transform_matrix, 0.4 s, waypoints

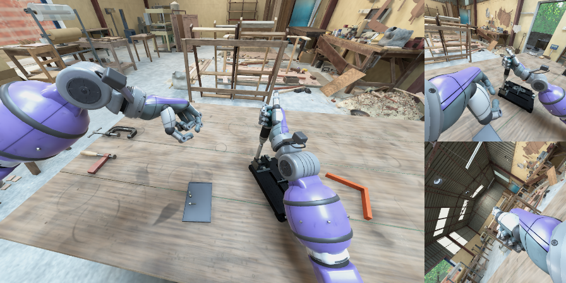R 618 -42 290, 49 86 13, 85 -51 15, 0, tips 54 100 78, 22 35 61, 5 32 59, -11 29 55. L 443 103 287, -20 -61 -77, -94 33 -2, 5, tips 18 -33 106, 18 -62 108, 6 -43 74, -10 -40 66. Base. Head 10 42. Camera 181 14 517, 73 13 -67, 18 -98 0
right matrix: -0.193 0.850 0.490 0.618 -0.041 -0.506 0.862 -0.042 0.980 0.146 0.133 0.290; gripper: 0.000; thumb: 0.054 0.100 0.078; index: 0.022 0.035 0.061; middle: 0.005 0.032 0.059; ring: -0.011 0.029 0.055
left matrix: -0.267 -0.943 -0.201 0.443 -0.717 0.333 -0.612 0.103 0.644 -0.020 -0.765 0.287; gripper: 0.005; thumb: 0.018 -0.033 0.106; index: 0.018 -0.062 0.108; middle: 0.006 -0.043 0.074; ring: -0.010 -0.040 0.066
base: 0.000 0.000 0.000
head: 0.178 0.734

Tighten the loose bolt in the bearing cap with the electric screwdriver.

right matrix: -0.196 0.848 0.492 0.615 -0.052 -0.510 0.858 -0.044 0.979 0.143 0.144 0.308; index: 0.022 0.038 0.060; middle: 0.005 0.036 0.056; ring: -0.011 0.032 0.051
left matrix: -0.267 -0.943 -0.201 0.444 -0.717 0.333 -0.612 0.104 0.644 -0.019 -0.765 0.287; thumb: 0.018 -0.032 0.106
